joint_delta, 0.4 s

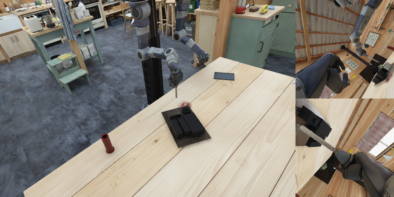R joints -14 0 18 101 -60 -45 -26, 496 -401 1005, 17 -97 -20, 98 19 -9, 0, tips 36 63 103, 20 36 70, 5 34 70, -9 31 64, -24 37 55. L joints -9 -3 11 62 122 -82 -149, 415 14 909, 62 -75 -23, 13 39 -91, 3, tips 18 -34 107, 18 -60 108, 6 -44 74, -10 -40 66, -22 -39 60. Torso joints 676. Base. Camera 1057 -972 1562, -63 46 -62, 66 74 -12

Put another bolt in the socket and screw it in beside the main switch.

R520485518475337579625500t499503499i501508486m499510491r498509485l503507497 L500500500500500500500499t500500500i500500500m500500500r500500500l500500500 B500500500
